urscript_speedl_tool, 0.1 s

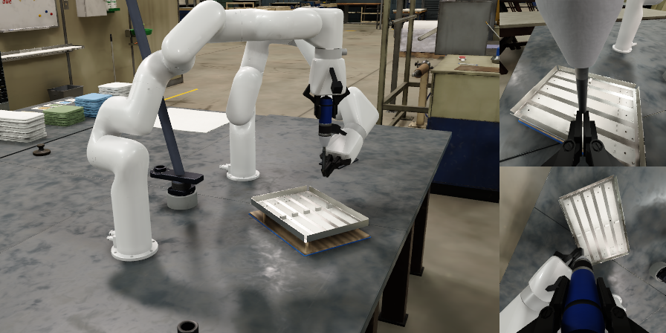R 217 334 1492, -1 100 1, -99 -1 -15, 38. L 234 523 1515, -58 48 -66, -76 0 65, 2. Camera 1432, 0 32 95, 100 1 0

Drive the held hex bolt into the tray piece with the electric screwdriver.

speedl(in_tool([0.000, 0.000, 0.000, 0.00, 0.00, 0.00]), a=5) # right
rq_move(252) # right
speedl(in_tool([0.000, 0.000, 0.000, 0.00, 0.00, 0.00]), a=5) # left
rq_move(208) # left
